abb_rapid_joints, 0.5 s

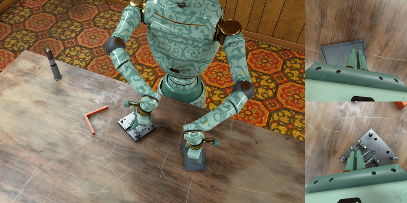R joints 107 -3 -121 71 113 -94 160, 578 -47 54, 23 -36 -90, -83 -55 0, 6. L joints 87 33 -85 66 105 -109 163, 614 301 40, -2 21 -98, 100 7 0, 7. Torso joints 242. Base. Camera 1304 407 1279, -57 -27 -77, -41 91 -2
T_ROB_R: MoveAbsJ [106.5,-2.6,-121.2,70.7,113.1,-93.6,159.7], vmax, fine, tool0;
T_ROB_R: g_MoveTo 6.1;
T_ROB_L: MoveAbsJ [87.1,33.3,-85.1,66.2,105.1,-108.5,162.7], vmax, fine, tool0;
T_ROB_L: g_MoveTo 7.4;
Set_torso [242.2];
Set_base [0.0,0.0,0.0];

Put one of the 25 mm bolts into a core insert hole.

T_ROB_R: MoveAbsJ [105.8,-2.7,-121.5,70.5,112.4,-93.0,159.8], vmax, fine, tool0;
T_ROB_R: g_MoveTo 0.1;
T_ROB_L: MoveAbsJ [85.2,33.1,-84.9,65.8,102.4,-105.5,160.9], vmax, fine, tool0;
T_ROB_L: g_MoveTo 8.7;
Set_base [-0.1,-0.2,0.0];
